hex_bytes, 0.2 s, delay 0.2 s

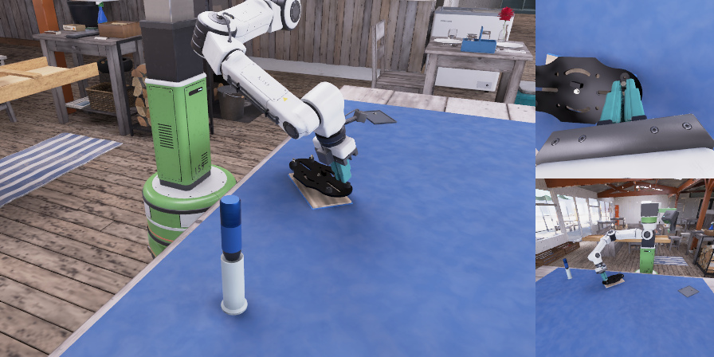R 193 475 947, 32 91 26, 63 0 -78, 8. Base. Camera 557, 0 46 89, 100 0 0

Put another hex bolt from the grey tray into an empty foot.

82B80883A800800800FFF800800800
